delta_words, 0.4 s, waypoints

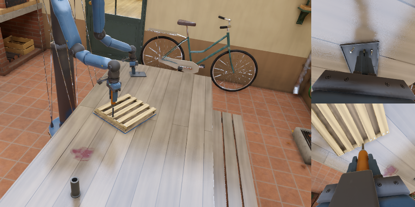R -169 863 1366, 1 100 -1, 59 -1 -80, 30. L -83 1049 2141, 15 99 -1, 6 0 100, 2. Base. Camera 1065, 6 54 84, 99 -12 0

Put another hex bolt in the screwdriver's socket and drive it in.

R down 6 tipaway 0 close 29 L down 1 tipaway 0 close 1 B500500500
